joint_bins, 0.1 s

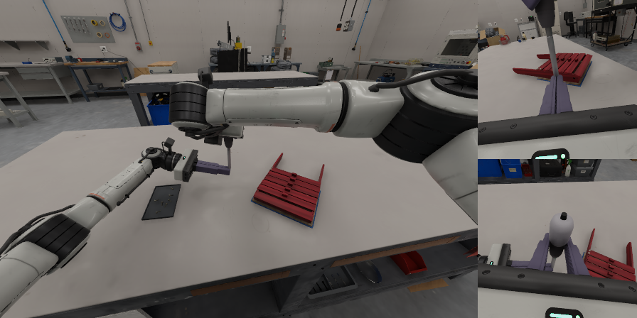R joints 108 -2 -95 82 -127 90 94, 611 49 224, 81 -14 -57, -17 -99 0, 30. L joints 58 25 -45 48 -52 78 -87, 600 61 85, 1 -98 -19, -100 -1 0, 0. Torso joints 221. Base. Camera 158 3 448, 82 3 -57, 4 -100 0

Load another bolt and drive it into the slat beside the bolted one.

128 128 128 128 128 128 128 39 128 128 128 128 128 128 128 35 128 128 128 128
